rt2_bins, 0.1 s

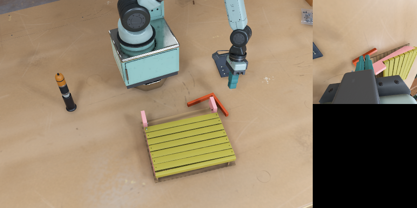R 279 294 105, 26 -17 -95, 95 -13 28, 6. Camera 1105 -281 1219, -60 17 -78, 33 94 -5

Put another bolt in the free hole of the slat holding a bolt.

0 142 119 128 113 138 126 245
